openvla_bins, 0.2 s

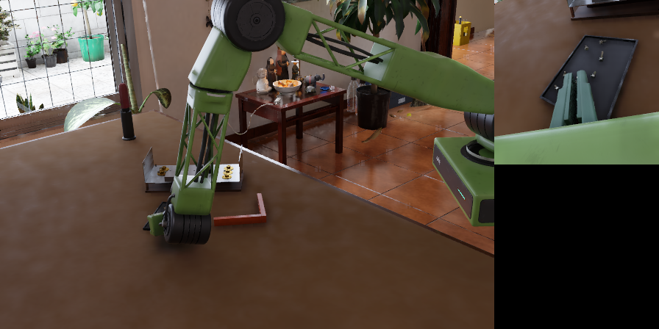R -215 138 1524, -35 3 94, 92 -19 35, 5. Base. Camera 725, -4 -92 -39

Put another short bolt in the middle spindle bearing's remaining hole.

127 125 127 128 128 128 0 128 128 128
